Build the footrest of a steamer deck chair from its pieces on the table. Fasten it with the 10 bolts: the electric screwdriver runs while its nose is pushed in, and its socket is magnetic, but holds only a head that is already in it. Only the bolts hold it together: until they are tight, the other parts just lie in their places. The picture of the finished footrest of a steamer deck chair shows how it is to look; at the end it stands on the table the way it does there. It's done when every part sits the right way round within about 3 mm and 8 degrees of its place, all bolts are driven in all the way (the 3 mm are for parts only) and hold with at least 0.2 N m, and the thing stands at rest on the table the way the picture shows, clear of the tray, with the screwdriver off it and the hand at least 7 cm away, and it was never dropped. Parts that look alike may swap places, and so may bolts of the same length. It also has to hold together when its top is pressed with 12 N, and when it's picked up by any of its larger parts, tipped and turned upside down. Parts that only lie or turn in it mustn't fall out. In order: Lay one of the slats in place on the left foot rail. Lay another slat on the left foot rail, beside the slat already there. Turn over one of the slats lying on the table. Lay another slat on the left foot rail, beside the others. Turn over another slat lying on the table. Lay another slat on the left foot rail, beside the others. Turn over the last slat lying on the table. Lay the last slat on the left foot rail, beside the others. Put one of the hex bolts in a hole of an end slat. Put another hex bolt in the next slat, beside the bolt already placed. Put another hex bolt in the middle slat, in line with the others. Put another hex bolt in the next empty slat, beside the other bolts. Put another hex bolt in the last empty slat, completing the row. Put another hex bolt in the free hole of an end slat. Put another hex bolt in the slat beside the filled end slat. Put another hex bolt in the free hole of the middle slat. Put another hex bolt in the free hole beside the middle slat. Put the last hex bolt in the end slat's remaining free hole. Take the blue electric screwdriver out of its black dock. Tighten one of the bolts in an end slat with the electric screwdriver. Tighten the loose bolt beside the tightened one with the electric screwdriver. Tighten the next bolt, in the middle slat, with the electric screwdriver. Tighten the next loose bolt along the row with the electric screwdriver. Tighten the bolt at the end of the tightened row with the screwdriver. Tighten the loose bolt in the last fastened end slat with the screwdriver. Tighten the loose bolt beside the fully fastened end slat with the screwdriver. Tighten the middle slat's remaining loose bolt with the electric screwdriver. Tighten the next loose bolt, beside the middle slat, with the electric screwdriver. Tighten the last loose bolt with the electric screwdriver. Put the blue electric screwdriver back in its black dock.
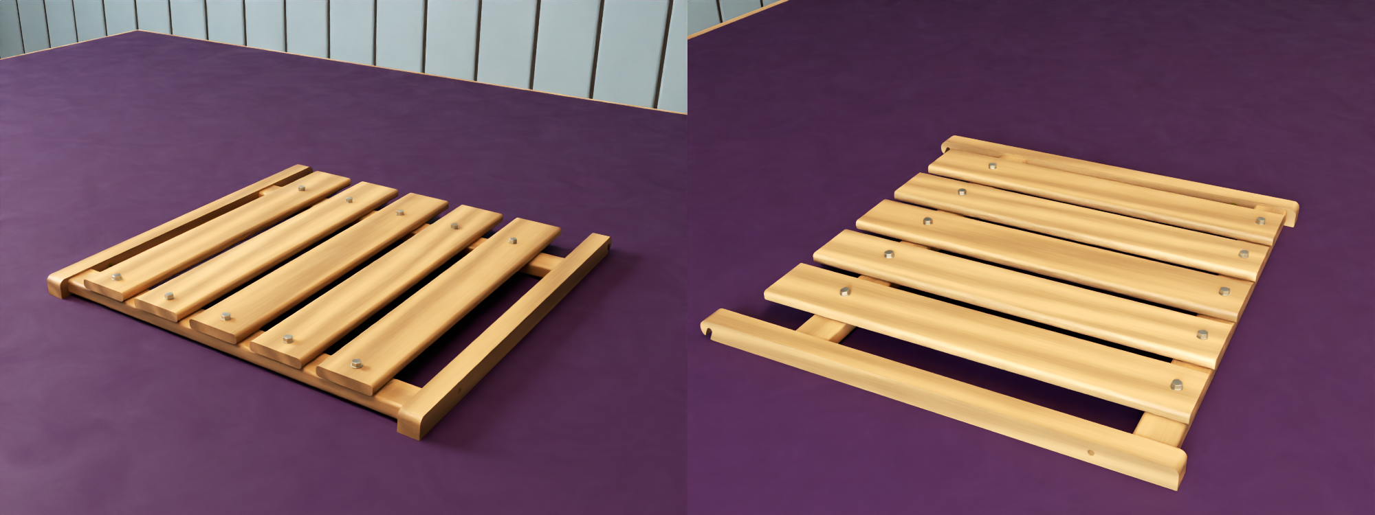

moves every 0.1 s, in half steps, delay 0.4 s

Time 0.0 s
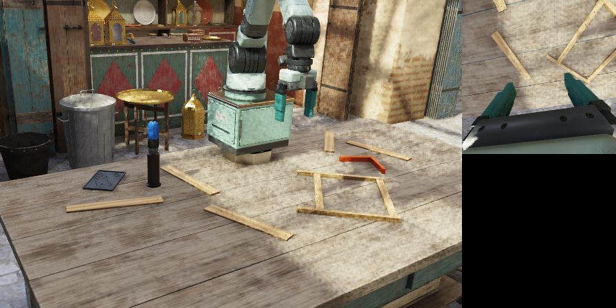C520 R550586567500600500583500555094e533486635

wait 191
R496502499500502500464
R484508502500508500500
R467518504500516500500
R451528505500524500500
R435538505500532500500
R418546507500540500500
R410552508500544500500
R408554508500544500500
R404554507500546500500
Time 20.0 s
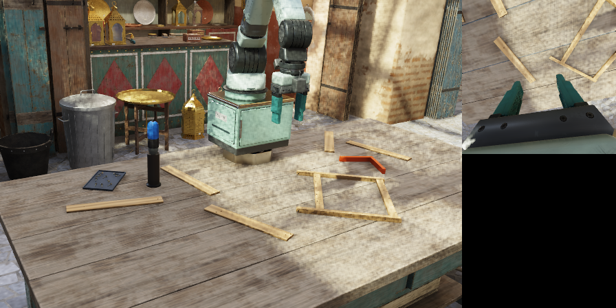C520 R544590567500600500589500546059e532486634

R404554507500546500500
R404554509500546500500
R404554509500546500500
R406554507500546500500
R406554507500546502500
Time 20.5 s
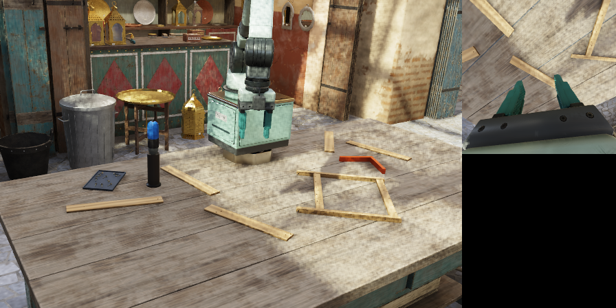C520 R521603569500600500600500509058e526489629

R406554507500546502500
R406554507500546500500
R404554507500546500500
R406554509500546500500
R404554509500546502500
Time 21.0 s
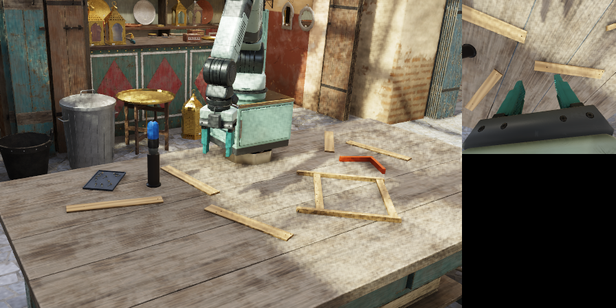C520 R496618572500600500594500467058e516496620

R402554507500546502500
R406552505498546500500
R404554507498546500500
R410554508500544500500
R422554508500538500500
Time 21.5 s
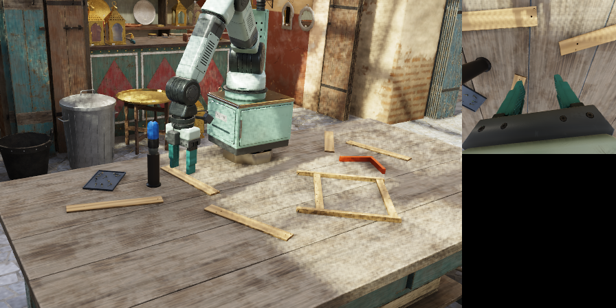C520 R471632574500600501572500431058e502508611

R439552506500530502500
R461544503500518502500
R482538502500510500500
R492528501
R498520500
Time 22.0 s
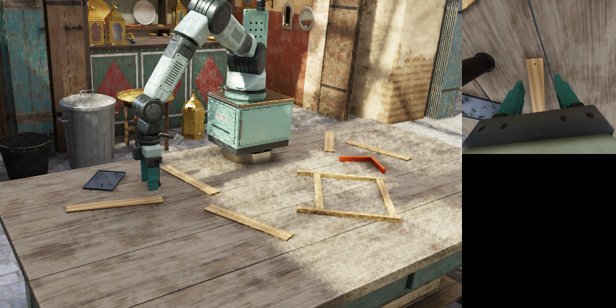C520 R448646576501600501540500408058e487523606

R500510498498500502500
R502506500
hold
hold
hold
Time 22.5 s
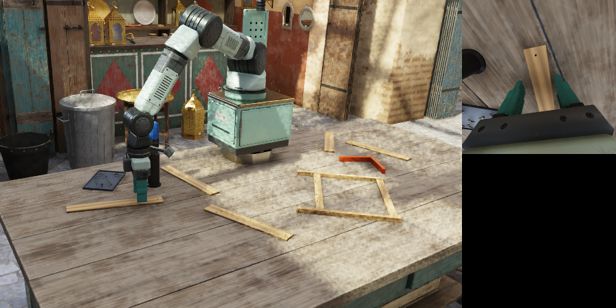C520 R442655576500600501531500405058e483532604

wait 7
R500500500500500500494
R500502498
R503506496
R503506496
R503506496
R503506496
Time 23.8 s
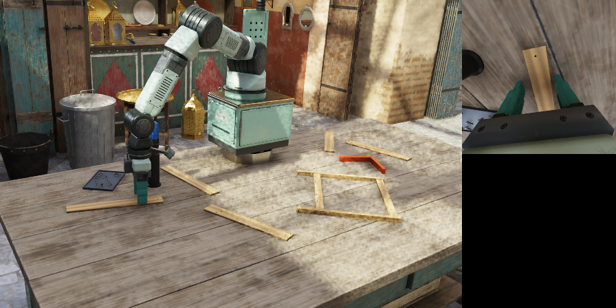C520 R442656576500600500531500405058e483532605

R502506498
R500506498
R500506500
R500508500
R500508500
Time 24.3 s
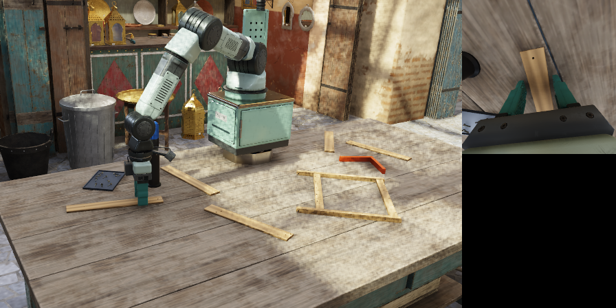C520 R443658575500600500531500405052e483533604

R500506500
R500506500
R500500500
hold
hold
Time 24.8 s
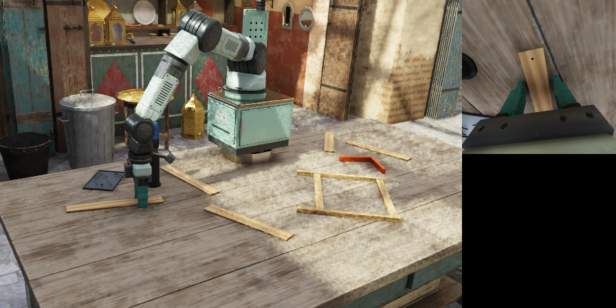C520 R443659575500600500531500405052e482535603

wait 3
R500500500500500500491
hold
hold
R500500500500500500491
R500500500500500500491
R500500500500500500491
hold
hold
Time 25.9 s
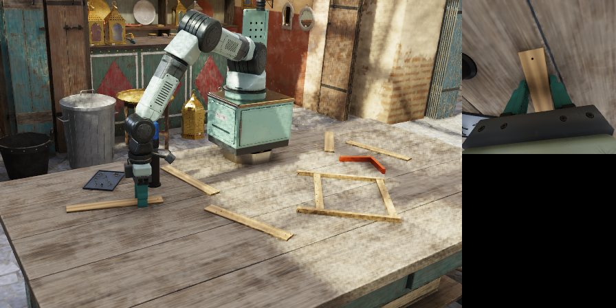C520 R443659575500600500531500405043e482535603

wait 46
R502498500
R502484500
R508468501
R526454500500504500500
R551450499500508500500
R579464499502512500500
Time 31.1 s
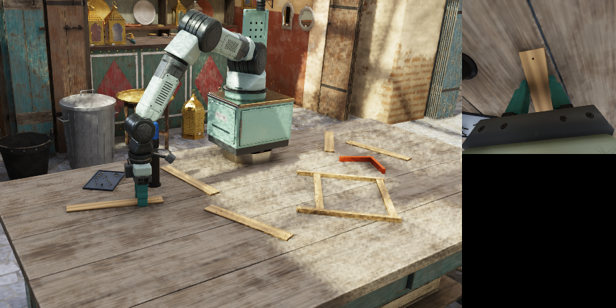C520 R443659575500600500531500405039e482535603

R599484499502514500500
R611494499500516500500
R613496499500518500500
R615496500500518500500
R613496501500516500500
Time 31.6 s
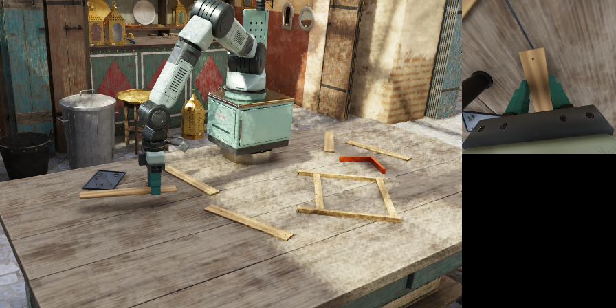C520 R456649575500600500525500403039e491524604

R615496502500516498500
R615496502500516498500
R613496499500516500500
R611498499500516500500
R613498499500516500500
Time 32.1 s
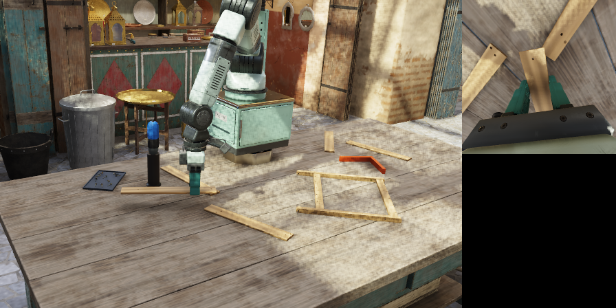C520 R485648575500600500510500400039e511518603

R613498501500514500500
R613498501500512500500
R615498500500510500500
R613498497500508500500
R613498497500506500500
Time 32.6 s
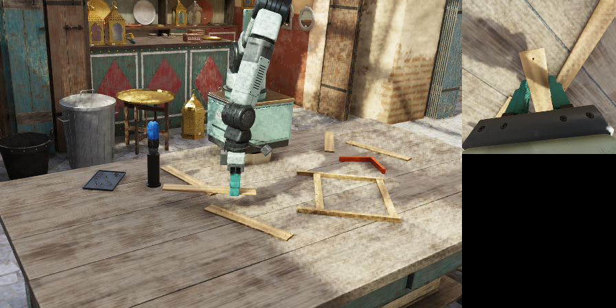C520 R515647575500600500495500400039e533515605

R611500499
R615500500500502500500
R613500499
R611500499
R613500499
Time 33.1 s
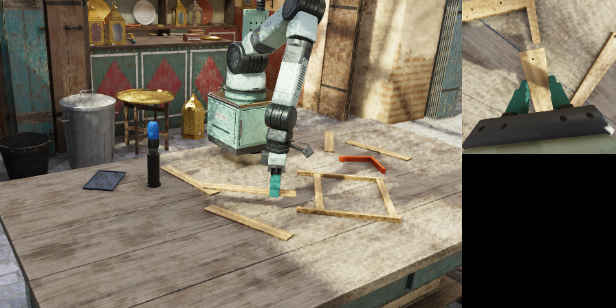C520 R545647575500600500487500401039e556516611

R613500501
R609500501
R613500499
R613502497
R615502498
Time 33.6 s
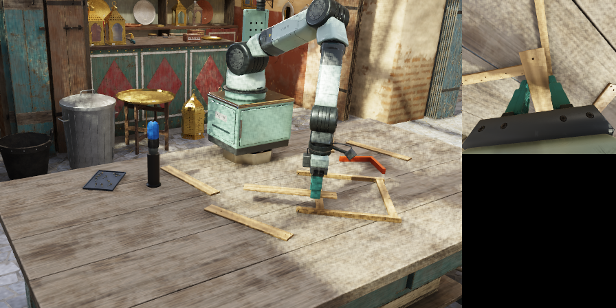C520 R575647575500600500486500401039e577522622

R603504498
R595506501
R570512502
R546518500
R524520499
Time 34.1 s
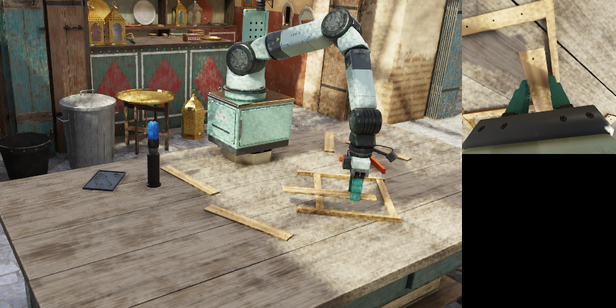C520 R604647574499600500486500401039e590531631

R508518499
R500512498
R500508500
R500504500
hold
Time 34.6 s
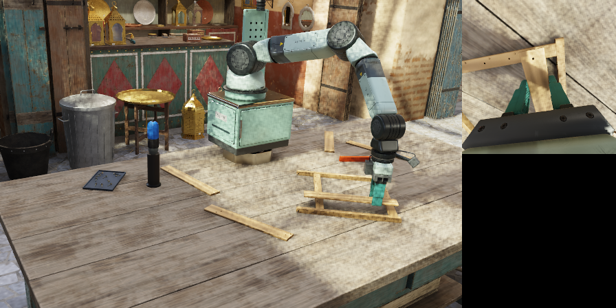C520 R618651574500600500487500401039e596541634

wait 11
R500502500
R502506498
R502510498500500498500
R502510498
R502508498
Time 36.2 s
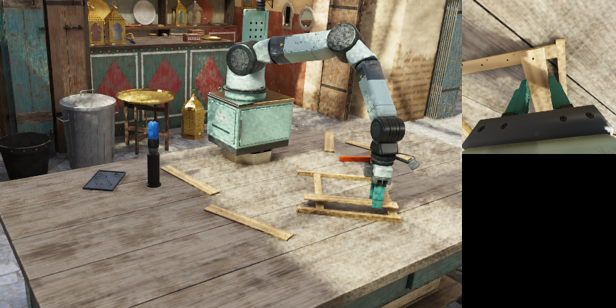C520 R618652574500600500486500401039e596542633

R500506500
R500506500
R500508500
R500508500
R500506500
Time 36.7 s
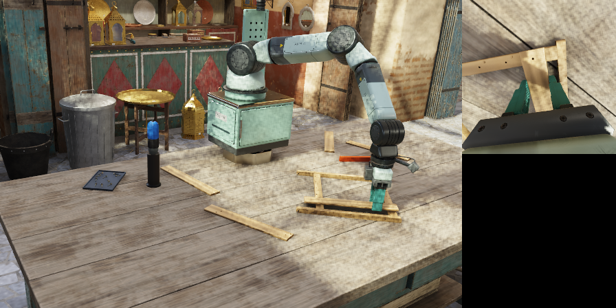C520 R619655574501600500487500401039e596544632

R500504498
R500504498498496498500
hold
R500504500498500500500
R500504500500502500500
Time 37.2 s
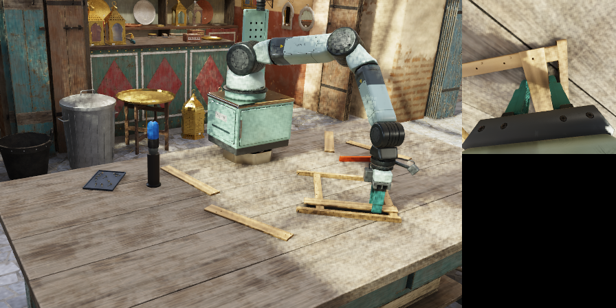C520 R619656574500600500486500401039e596545632

R500504502500504500500
hold
R500504500498500500500
hold
hold
hold
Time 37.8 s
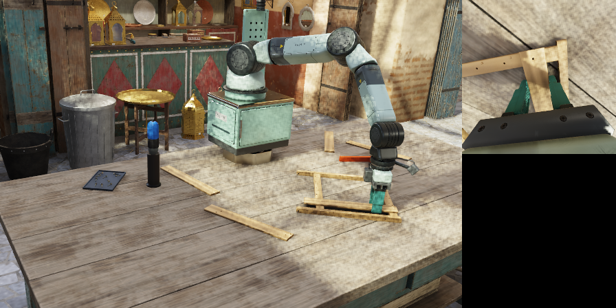C520 R619656574501600500486500401039e596545632

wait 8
R500504500500500500514
R500502500500500500508
hold
R500490500
R500476500500500500506
R500470500
R500474500
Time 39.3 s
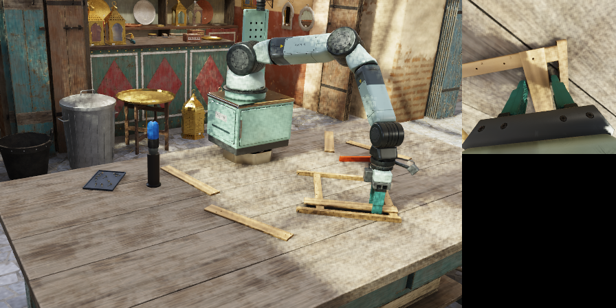C520 R619656574501600500486500401053e596545632

R500482500
hold
hold
hold
hold
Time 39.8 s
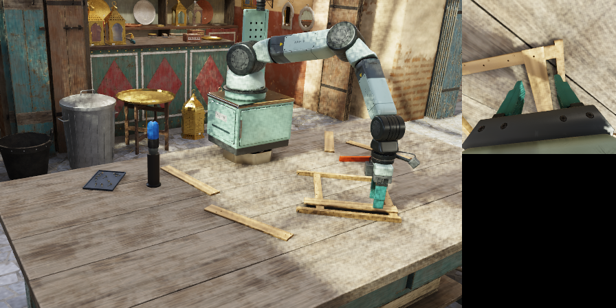C520 R619651574501600500486500401058e596541633

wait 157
R500490502
R501476506500498500500
R505468523500488500500
R510470546500478500500
R514480573500466500500
R519492595500456500500
